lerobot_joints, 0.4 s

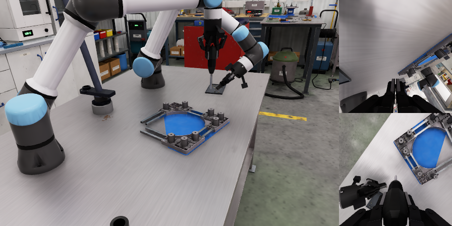R joints 46 38 51 90 90 97, 483 221 1022, 0 1 -100, -77 -64 -1, 34. L joints -15 29 99 76 69 -13, 502 311 837, -61 -53 -59, 36 -85 39, 2. Camera 791 -895 1283, -39 81 -43, 91 41 -4
{"right_j1.pos": 46.4, "right_j2.pos": 38.1, "right_j3.pos": 51.4, "right_j4.pos": 90.0, "right_j5.pos": 89.6, "right_j6.pos": 96.7, "right_grip.pos": 40, "left_j1.pos": -14.7, "left_j2.pos": 28.6, "left_j3.pos": 99.2, "left_j4.pos": 76.2, "left_j5.pos": 69.3, "left_j6.pos": -12.5, "left_grip.pos": 2}

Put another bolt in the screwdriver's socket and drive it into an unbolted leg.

{"right_j1.pos": 46.4, "right_j2.pos": 37.9, "right_j3.pos": 51.5, "right_j4.pos": 90.0, "right_j5.pos": 89.6, "right_j6.pos": 96.6, "right_grip.pos": 29, "left_j1.pos": -11.5, "left_j2.pos": 40.2, "left_j3.pos": 86.8, "left_j4.pos": 58.9, "left_j5.pos": 63.6, "left_j6.pos": 4.0, "left_grip.pos": 0}
